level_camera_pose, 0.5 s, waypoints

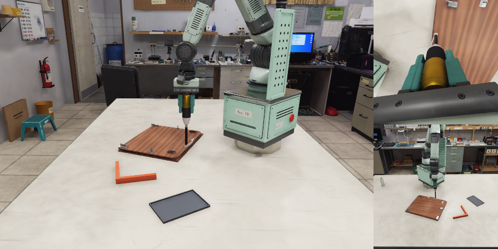R 1 313 1079, 0 100 -1, -100 0 5, 34. Camera 487, 0 33 94, 100 -1 0
R500578520500600499400500505034

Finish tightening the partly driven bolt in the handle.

R502573525500600499400500505000
